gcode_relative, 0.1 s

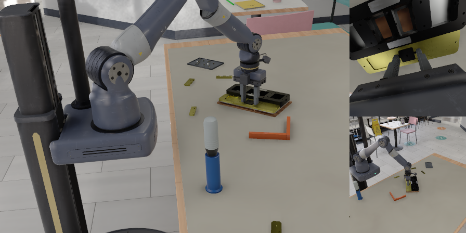R 522 287 33, 0 0 -100, 76 -65 0, 42. Base. Camera 227 -1271 763, 1 90 -44, 100 -5 -8

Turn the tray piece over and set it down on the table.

G91 G1 X0.0 Y0.1 Z4.9 A0.0 B0.0 C0.0 S81.8
